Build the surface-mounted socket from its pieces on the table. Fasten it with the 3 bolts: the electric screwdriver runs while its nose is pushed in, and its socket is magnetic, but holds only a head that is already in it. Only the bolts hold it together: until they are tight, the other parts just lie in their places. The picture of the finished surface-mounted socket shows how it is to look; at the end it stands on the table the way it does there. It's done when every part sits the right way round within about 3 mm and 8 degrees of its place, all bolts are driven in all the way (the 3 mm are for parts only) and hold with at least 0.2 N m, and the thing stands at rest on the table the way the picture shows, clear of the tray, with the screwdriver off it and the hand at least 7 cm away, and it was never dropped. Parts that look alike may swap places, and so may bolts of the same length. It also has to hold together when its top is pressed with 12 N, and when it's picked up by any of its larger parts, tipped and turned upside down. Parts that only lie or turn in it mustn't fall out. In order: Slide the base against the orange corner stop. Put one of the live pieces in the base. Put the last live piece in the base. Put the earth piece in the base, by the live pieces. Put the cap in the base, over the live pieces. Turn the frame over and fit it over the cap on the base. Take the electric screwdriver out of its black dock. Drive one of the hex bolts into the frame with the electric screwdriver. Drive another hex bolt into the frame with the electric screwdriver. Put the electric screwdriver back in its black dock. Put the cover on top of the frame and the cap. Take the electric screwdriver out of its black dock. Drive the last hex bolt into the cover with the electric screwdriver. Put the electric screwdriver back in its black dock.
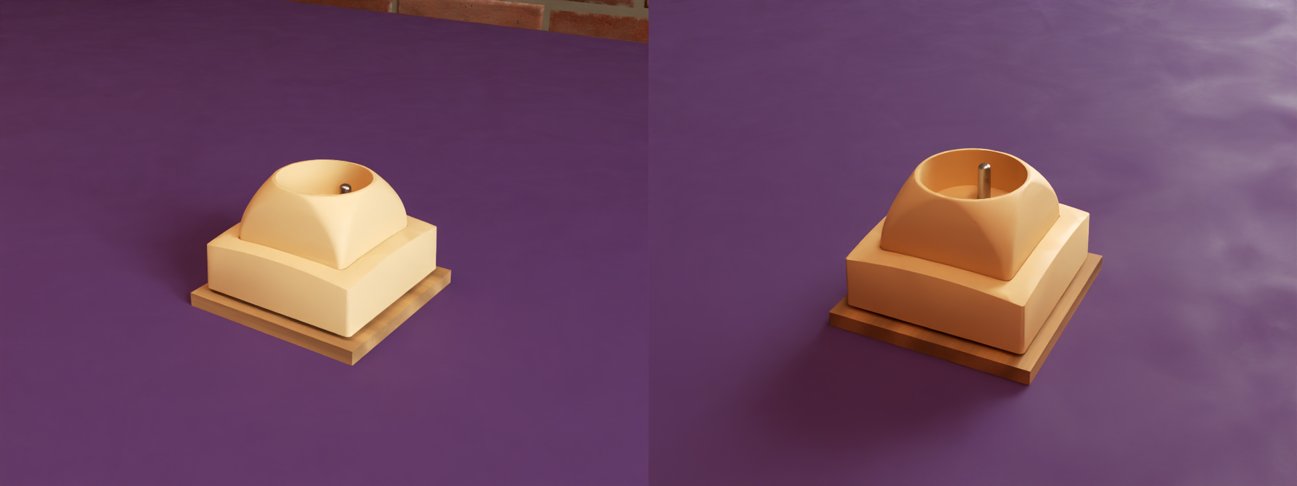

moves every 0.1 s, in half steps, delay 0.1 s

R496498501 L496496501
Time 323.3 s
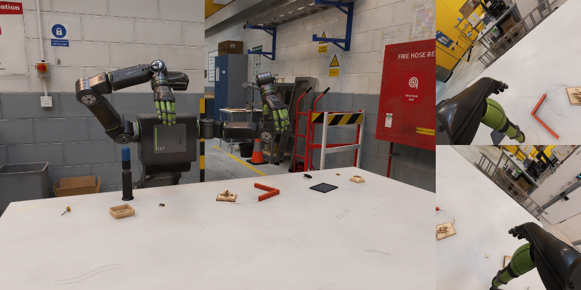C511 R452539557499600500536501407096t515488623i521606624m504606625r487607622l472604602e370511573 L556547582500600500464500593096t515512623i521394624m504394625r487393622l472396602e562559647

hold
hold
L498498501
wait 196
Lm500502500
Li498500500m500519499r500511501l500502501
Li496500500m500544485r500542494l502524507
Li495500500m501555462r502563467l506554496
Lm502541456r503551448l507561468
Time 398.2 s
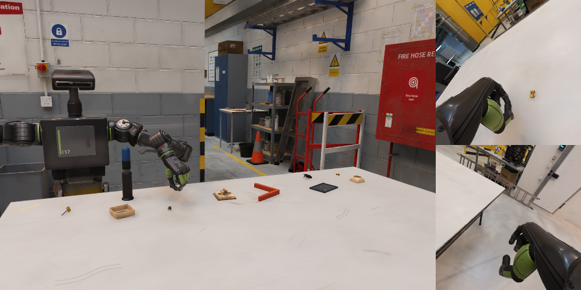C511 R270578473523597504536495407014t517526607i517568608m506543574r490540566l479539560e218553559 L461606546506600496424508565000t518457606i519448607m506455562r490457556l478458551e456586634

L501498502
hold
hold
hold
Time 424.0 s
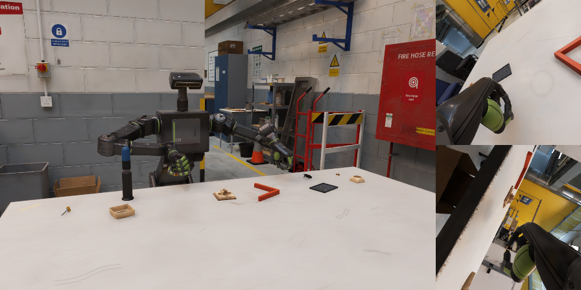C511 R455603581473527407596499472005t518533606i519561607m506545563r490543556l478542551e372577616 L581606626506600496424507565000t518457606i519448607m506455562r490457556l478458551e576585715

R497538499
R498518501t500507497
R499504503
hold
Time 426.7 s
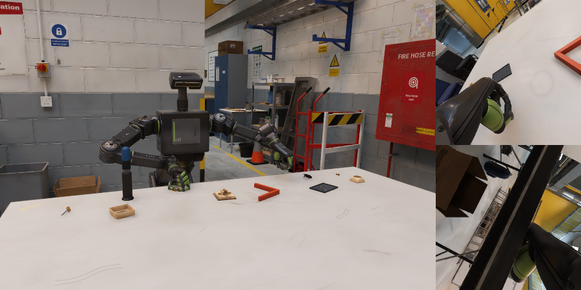C511 R455617581473526407596499472005t517533606i518561607m506545563r490543556l478542551e373583618 L581606626506600496424507565000t518457606i519448607m506455562r490457556l478458551e576585715

hold
Rt502507496
hold
hold
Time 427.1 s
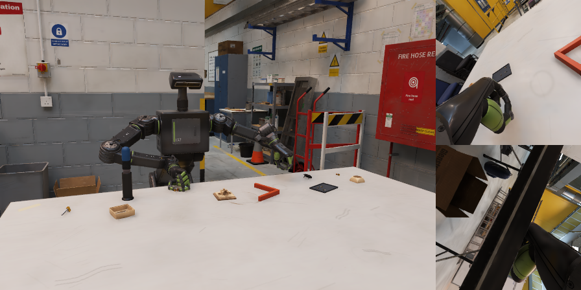C511 R455617581473526407596499472005t517533606i518561607m506545563r490543556l478542551e373583618 L581606626506600496424507565000t518457606i519448607m506455562r490457556l478458551e576585715

Rt501506497i500495497
Rt500502499i500498499
Rt500499500i500501500
Rt500497500i500503500
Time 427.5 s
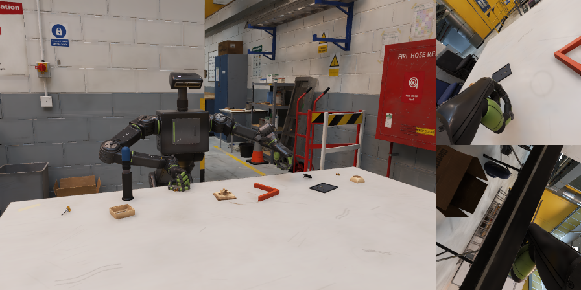C511 R455617581473526407596499472005t517533606i518561607m506545563r490543556l478542551e373583618 L581606626506600496424507565000t518457606i519448607m506455562r490457556l478458551e576585715

Rt500495500i500505500
Rt499491500i499508500m500499504r500498504l500499503
Rt500491501m500499506
Rt500494501m500500507r500498507l501498506
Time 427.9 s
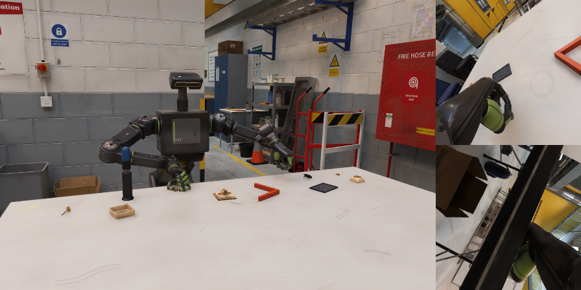C511 R455617581473526407596499472015t517526606i518568607m506544565r490542558l478541552e373583618 L581606626506600496424507565000t518457606i519448607m506455562r490457556l478458551e576585715

Rt500500501m500500506l500499503
R500494504t500502500m500500505l500500503
R502490510m500499504r500500502l500500502
R502488512r500500502
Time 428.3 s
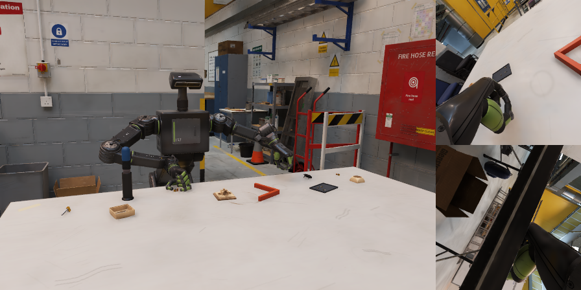C511 R455616581473526407596499472018t517524607i517570607m506544572r490541563l478540557e373583618 L581606626506600496424507565000t518457606i519448607m506455562r490457556l478458551e576585715

R500490511m500500501r500500502
R498494507l500500501
Rr500500501
Rl501499501
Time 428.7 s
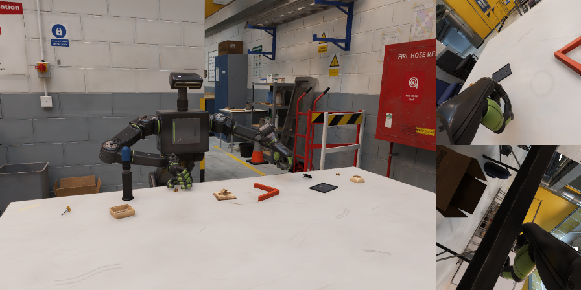C511 R455615583473526407596499472017t517524606i517570607m506543574r490540566l479539559e373583617 L581606626506600496424507565000t518457606i519448607m506455562r490457556l478458551e576585715

hold
hold
R499498503
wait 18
R498498501
hold
hold
hold
R499496503t500501500
R500490504502500499500t500503499i500497499m500500499r500500499l500500499
R499478509503500497500t501507498i501493498m500500497r500500497l500500498
